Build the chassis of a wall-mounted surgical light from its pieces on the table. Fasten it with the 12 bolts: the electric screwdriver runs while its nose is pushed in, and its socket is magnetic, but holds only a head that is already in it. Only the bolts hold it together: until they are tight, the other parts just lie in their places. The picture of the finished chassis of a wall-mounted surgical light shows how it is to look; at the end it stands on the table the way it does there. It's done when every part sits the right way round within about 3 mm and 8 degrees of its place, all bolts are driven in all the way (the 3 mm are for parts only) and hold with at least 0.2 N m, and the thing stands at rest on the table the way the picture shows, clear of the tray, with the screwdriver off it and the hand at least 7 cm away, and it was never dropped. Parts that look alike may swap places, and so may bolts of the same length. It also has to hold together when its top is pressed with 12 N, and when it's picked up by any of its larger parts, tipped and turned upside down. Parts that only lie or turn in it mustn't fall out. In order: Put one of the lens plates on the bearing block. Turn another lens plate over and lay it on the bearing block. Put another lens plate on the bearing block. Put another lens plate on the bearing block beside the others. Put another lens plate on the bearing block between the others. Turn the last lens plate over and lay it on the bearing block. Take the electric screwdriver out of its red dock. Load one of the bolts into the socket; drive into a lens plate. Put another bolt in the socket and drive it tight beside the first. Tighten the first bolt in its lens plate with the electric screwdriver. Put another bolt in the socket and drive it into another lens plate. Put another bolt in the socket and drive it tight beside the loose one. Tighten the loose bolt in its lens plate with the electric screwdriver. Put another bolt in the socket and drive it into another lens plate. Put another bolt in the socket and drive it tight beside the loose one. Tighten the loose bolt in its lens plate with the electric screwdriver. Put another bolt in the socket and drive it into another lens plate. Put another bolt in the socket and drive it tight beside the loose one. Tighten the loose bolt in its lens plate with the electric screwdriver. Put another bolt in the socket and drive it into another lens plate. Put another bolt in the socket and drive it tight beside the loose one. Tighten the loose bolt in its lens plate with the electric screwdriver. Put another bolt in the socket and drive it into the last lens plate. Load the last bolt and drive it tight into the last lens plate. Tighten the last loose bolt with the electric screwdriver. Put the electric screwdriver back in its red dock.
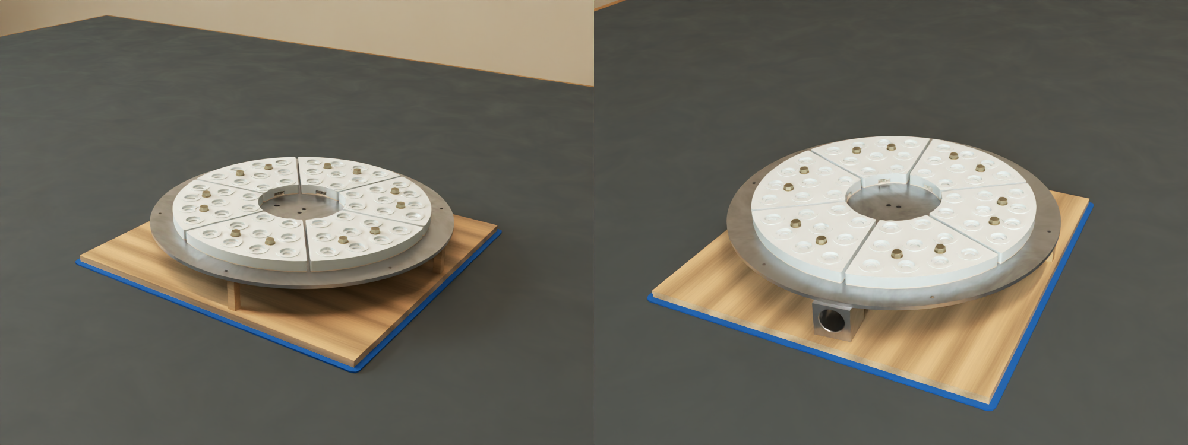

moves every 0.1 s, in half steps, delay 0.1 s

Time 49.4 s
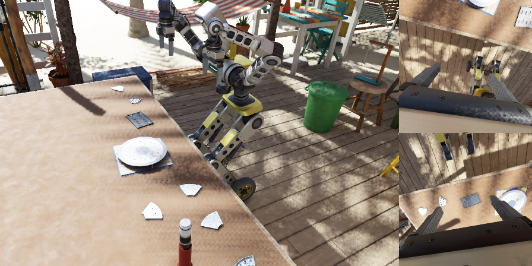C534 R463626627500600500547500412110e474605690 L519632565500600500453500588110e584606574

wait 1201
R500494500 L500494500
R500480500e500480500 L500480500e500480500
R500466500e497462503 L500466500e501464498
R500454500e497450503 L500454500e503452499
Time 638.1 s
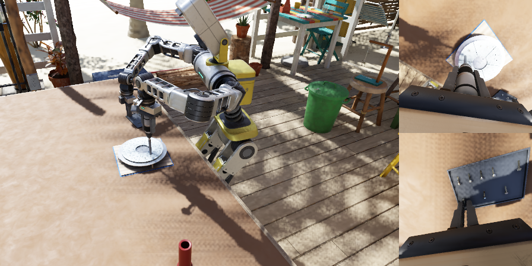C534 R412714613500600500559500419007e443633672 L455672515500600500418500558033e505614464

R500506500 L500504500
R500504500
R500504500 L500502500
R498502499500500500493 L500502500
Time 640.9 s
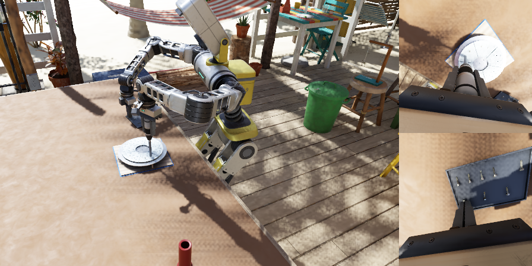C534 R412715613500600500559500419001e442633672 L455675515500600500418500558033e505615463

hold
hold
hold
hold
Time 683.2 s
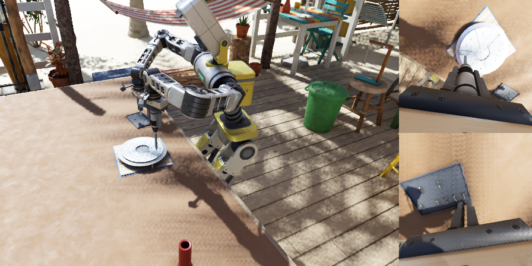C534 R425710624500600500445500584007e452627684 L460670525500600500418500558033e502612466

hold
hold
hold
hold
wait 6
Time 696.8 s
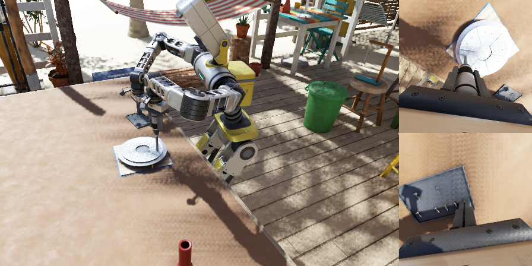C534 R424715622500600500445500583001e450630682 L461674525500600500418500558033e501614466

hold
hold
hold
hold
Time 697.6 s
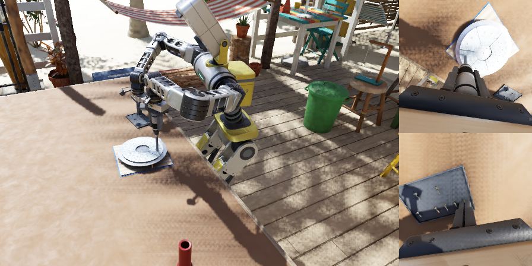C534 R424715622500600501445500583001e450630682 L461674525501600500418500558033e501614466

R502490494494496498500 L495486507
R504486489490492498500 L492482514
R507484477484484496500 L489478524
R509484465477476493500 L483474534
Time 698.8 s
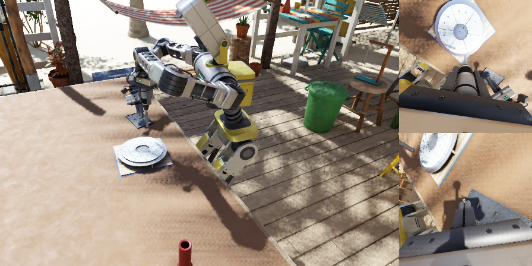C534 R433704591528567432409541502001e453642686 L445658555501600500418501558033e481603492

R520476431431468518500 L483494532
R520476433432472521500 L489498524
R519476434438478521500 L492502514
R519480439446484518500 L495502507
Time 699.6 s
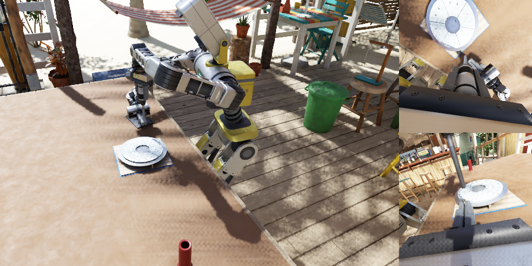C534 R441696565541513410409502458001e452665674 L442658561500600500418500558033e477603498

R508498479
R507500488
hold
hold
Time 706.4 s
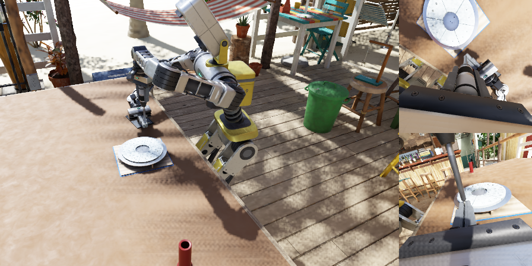C534 R442697562541513410409501458001e451666673 L442662563501600500418500558033e476605499

L501512498
L501512498
L501512498
hold
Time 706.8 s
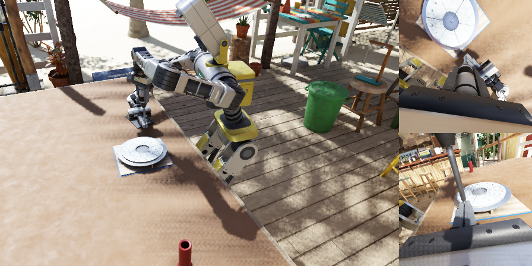C534 R442697562541513410409501458001e451666673 L442663563500600500418500558033e476605499

L500506500
L499502502
L501500503
L500500500
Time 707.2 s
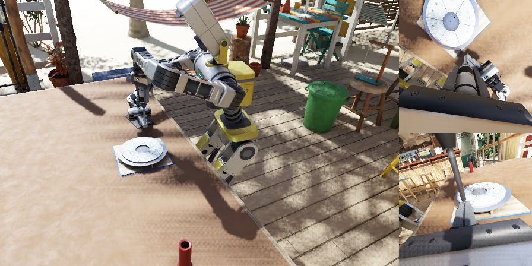C534 R442696562541513410409500458001e451666673 L442663563501600500418501558033e476605500

L500500500
hold
hold
hold
hold
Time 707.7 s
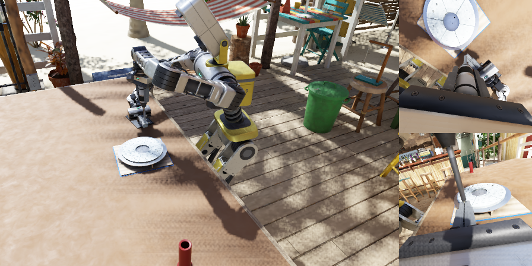C534 R442696562541513410409500458001e451666673 L442662563501600500418501558033e476605499

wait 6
L500500500
L500498500
L499492497
L500486496
L498484493
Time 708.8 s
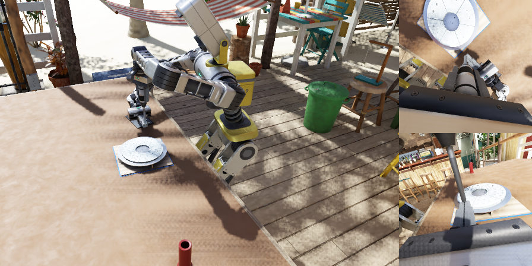C534 R442696562541512410409500458001e451666673 L442661563501600500418500558033e476604499

L498484493
L498488493
L500492494
hold
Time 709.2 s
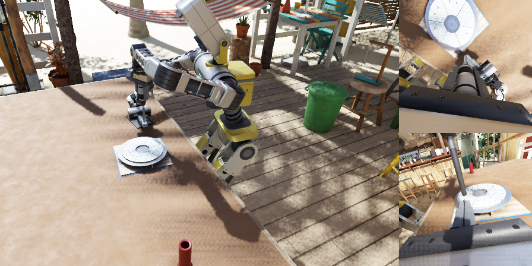C534 R442696562541512410409500458001e451666673 L442659561500600500418500558033e477604498

hold
hold
L500498500
hold
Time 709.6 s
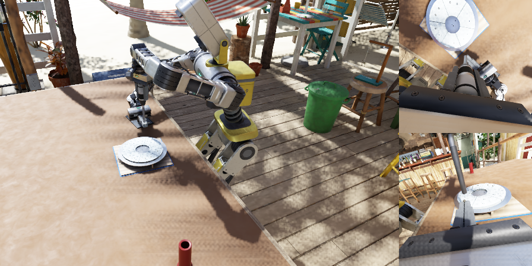C534 R442696562541512410409500458001e451666673 L442658561500600500418500558033e477604498

hold
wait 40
R500498500498500499500 L500496500
R500494500494500498500 L500494500
R501488498491500496500 L500490500
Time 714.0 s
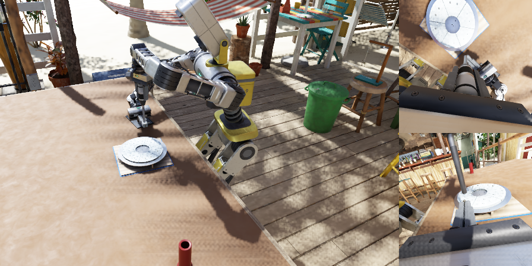C534 R442696562541511410409500458001e451667673 L442658561500600500418500558033e477604498

R501480498485500494500e503508497 L502486501
R501476498482500491500 L502480501
R503476499482500491500 L500476500
R501478498485500494500 L500476500
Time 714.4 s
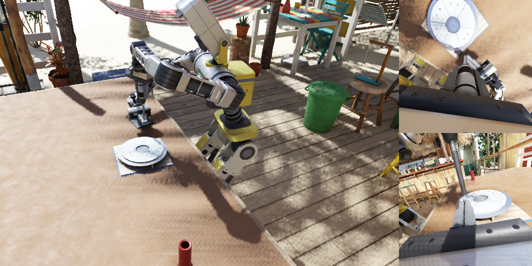C534 R443691562542499409409501458001e453670672 L442655561501600500418500558033e478602498

R500484500489500496500 L500480500
R500492500 L500486500
L500490500
L500492500
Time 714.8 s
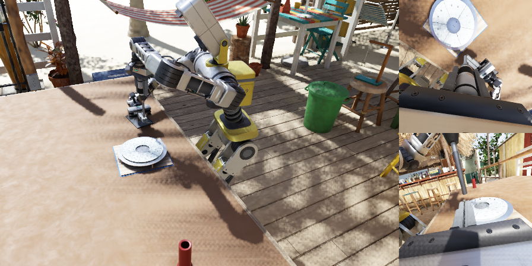C534 R442688562542492409409500458001e453671672 L442651561500600500418500558033e478601499

L500496500
hold
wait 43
L501500503
L500504504
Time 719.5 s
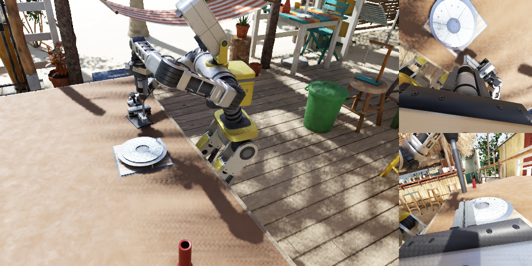C534 R443689562542492409409500458001e453671672 L442651561500600500418500558033e478601499

L502508507
L501510509
L501510509
R500498500 L502510505
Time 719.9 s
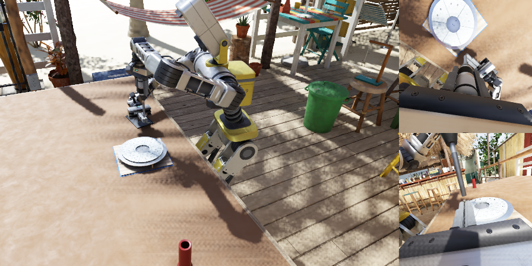C534 R443689562542492409409500458001e453671672 L442653562501600500418500558033e477602500

L501508503
L500506500
L500506500
R500498500498500499500 L500508500
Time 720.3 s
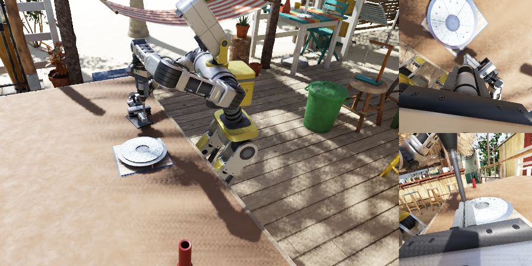C534 R443689562542492409409500458001e453671672 L442655563500600500418500558033e477602500

L500510500
L500510500e503498499
L500510500
hold
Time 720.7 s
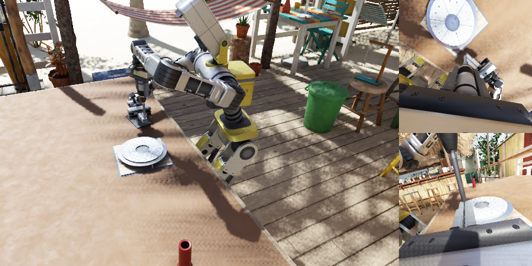C534 R442689562541492409409500459001e453671672 L442656563501600500418500557033e477602500

hold
L502502501
L502500501
L500498500
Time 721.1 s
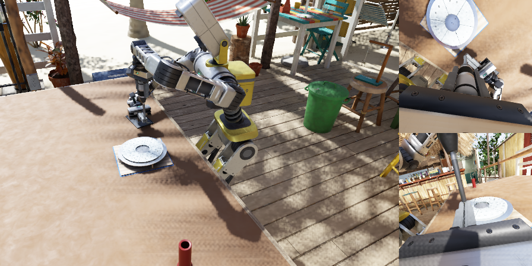C534 R442689562541492409409500458001e453671672 L442656563500600500418500557033e477602500

hold
hold
hold
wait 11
R500498500500500500515
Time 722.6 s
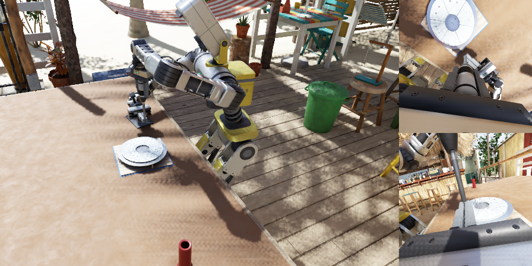C534 R442689562541492409409500458001e453671672 L442655563501600500418500558033e477602500

R500498500500500500507
hold
hold
L500496500
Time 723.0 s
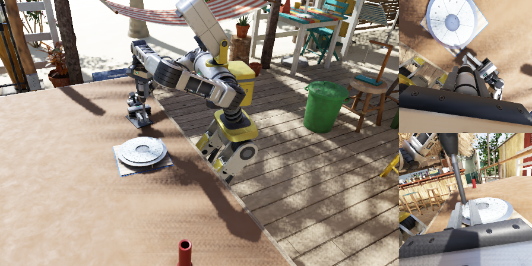C534 R442688562542492409409500458016e453671672 L442656563501600500418500558033e477602500

hold
L500498500
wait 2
R499502502
R498502506
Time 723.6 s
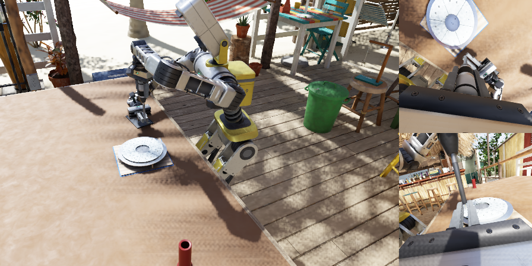C534 R442688562542492409409500458010e453671672 L442656563500600500418500558033e477602500

R495504513503500499500 L503496499
R493506519507500498500 L505494493
R490510526516502498500 L508496484
R490512532526502495500 L511500476
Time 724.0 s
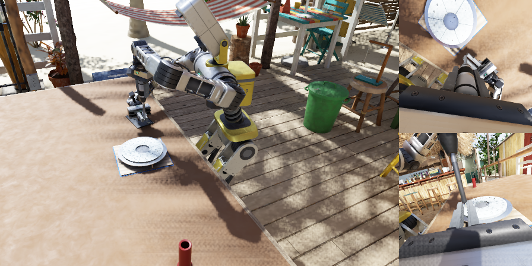C534 R442689565542495409409503458007e454668674 L442656562500600502418499557033e478602498

R492512538538502491500 L515502472
R494518543547504488500 L521506461
R493522547558510488500 L528512451
R494524549567514487500 L531518441
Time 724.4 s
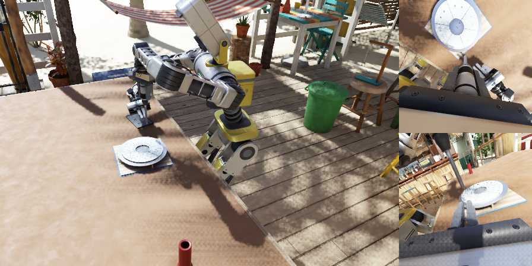C534 R440693574539520410409522465007e454656682 L446657555500600500418500558033e482603490

R495522552572518487500e496418522 L535522436
R494524554573522488500 L539526433e545512440
R492524555573528489500 L536528439
R491524557571532493500 L531526448
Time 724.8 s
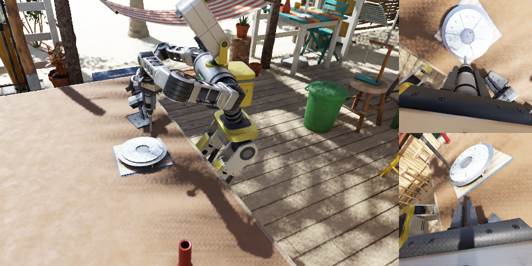C534 R438698585530562428409541497007e453639686 L454663541500600500418500558033e491606477

R492524559568536496500 L525526456
R492520559566540502500 L521522467
R493518557564540506500 L515518478
R492518555559540508500 L507514488
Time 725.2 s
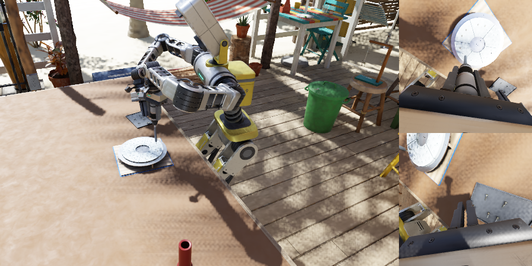C534 R437703598515591461415532542007e451629683 L460668532500600500418500558033e497610470

R492518548550536509500 L502508494
R494518538539530509500 L501504498
R497518529529522507500 L500502500
R498516521521516506500
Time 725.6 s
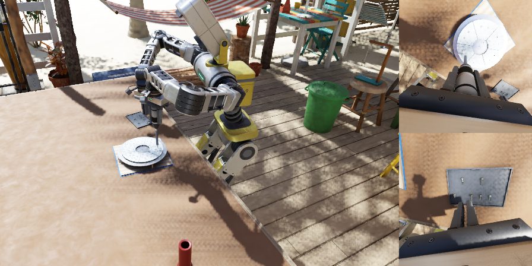C534 R435707608502600492428507569007e447626678 L460670531500600500418500558033e498611469

R499512513514508503500
R500510504506504500500
hold
hold
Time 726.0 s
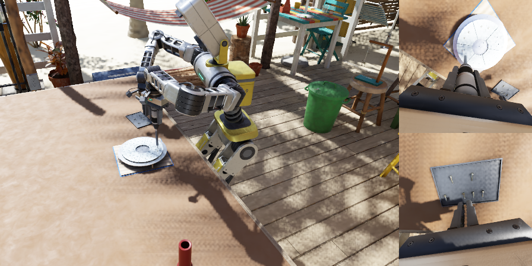C534 R435710610500600501432500573007e445626675 L460671531500600500418500558033e497611469

hold
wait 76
R500502500 L502498501
R498504499 L503500503
R499506497500502500500 L503500503
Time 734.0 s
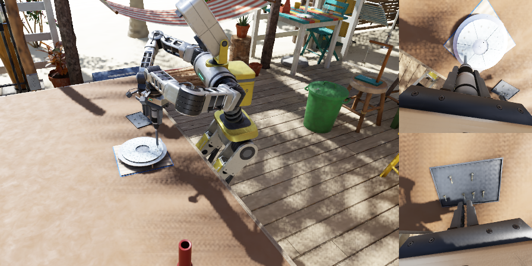C534 R435710610500600500432500573007e445626675 L460671531500600500418500557033e497611469

R497508497500504500500 L503502503
R497512497500504500500 L503502503
R497512497500504500500 L501504503
R499512497
